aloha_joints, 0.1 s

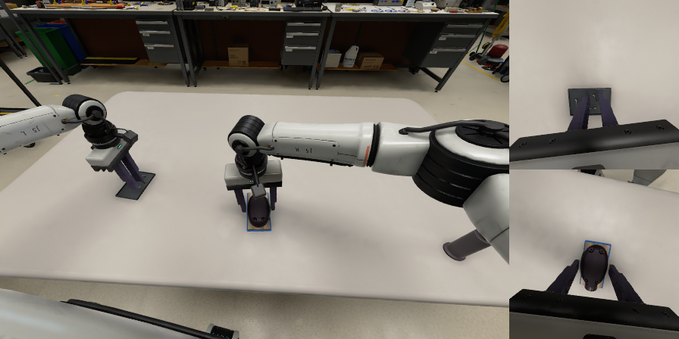R joints 87 -5 -102 74 -93 82 -114, 446 68 46, 5 -8 -100, -23 97 -9, 72. L joints 73 70 -84 83 -94 80 -69, 459 477 37, -1 0 -100, -99 -15 1, 22. Torso joints 319. Base. Head 12 47. Camera 148 16 528, 67 14 -73, 20 -98 0
[1.278, 1.227, -1.461, 1.455, -1.645, 1.398, -1.197, 0.17, 1.525, -0.085, -1.777, 1.290, -1.623, 1.430, -1.981, 0.56, 0.319, 0.000, 0.000, 0.000, 0.206, 0.824]

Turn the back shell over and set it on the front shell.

[1.278, 1.226, -1.461, 1.455, -1.645, 1.398, -1.196, 0.17, 1.527, -0.043, -1.744, 1.308, -1.597, 1.417, -2.011, 0.56, 0.319, 0.000, 0.000, 0.000, 0.206, 0.824]
